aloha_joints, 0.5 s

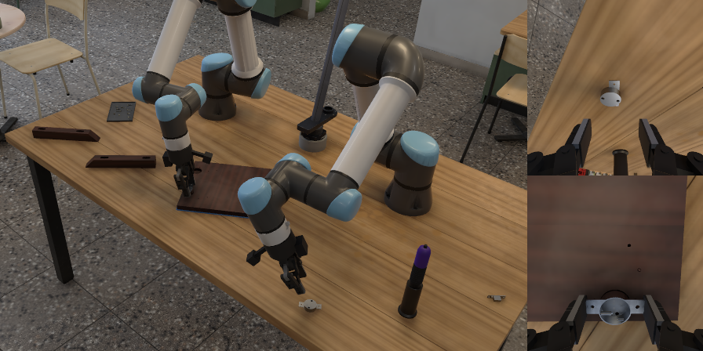R joints 16 21 113 132 80 73, 513 -108 804, -9 15 -98, 84 54 1, 56. L joints -4 28 94 109 112 122, 638 414 852, -24 36 -90, -83 -56 0, 49. Camera 1465 943 1866, -63 -50 -59, -64 77 4
[-0.068, 0.484, 1.646, 1.901, 1.947, 2.137, 0.58, 0.278, 0.368, 1.980, 2.304, 1.397, 1.276, 0.66]

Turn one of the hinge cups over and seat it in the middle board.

[-0.068, 0.484, 1.646, 1.901, 1.947, 2.138, 0.58, 0.340, 0.376, 1.984, 2.358, 1.522, 1.341, 0.55]
